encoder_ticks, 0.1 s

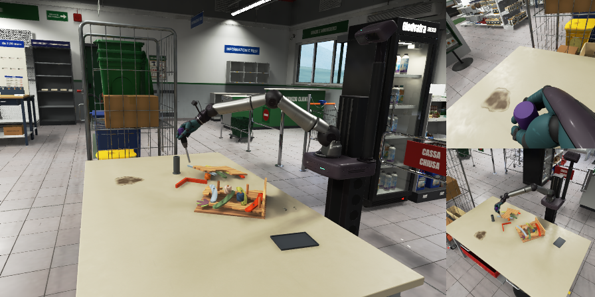R joints 27 59 -21 46 48 34 29, 762 -393 252, 63 36 -69, 34 -92 -17, 1, tips 16 38 123, 23 54 124, 6 54 124, -10 44 56, -22 41 51. Torso joints 643. Base. Camera 1198 1263 573, -38 -90 -22, -92 38 3
2351,2715,1806,2576,2596,2432,2373,1,16,38,123,23,54,124,6,54,124,-10,44,56,-22,41,51,643,0,0,2048

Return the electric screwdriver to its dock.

2347,2776,1702,2467,2557,2416,2551,0,16,46,120,22,51,124,6,52,123,-10,43,56,-21,41,51,643,0,0,2048
